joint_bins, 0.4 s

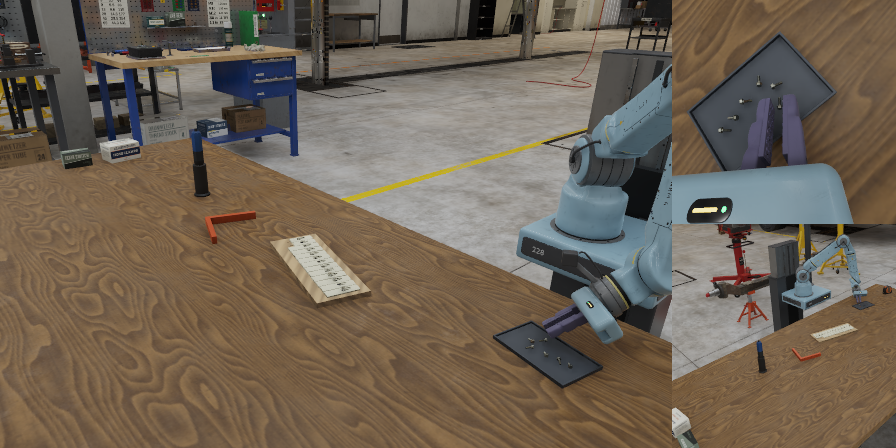R joints -47 47 -10 122 -104 53 -27, 503 163 31, 61 -53 -59, -66 -75 0, 10. Torso joints 455. Base. Camera 1273 510 551, -58 -71 -40, -77 63 0

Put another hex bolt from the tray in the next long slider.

129 133 128 125 124 127 133 36 128 128 128 128
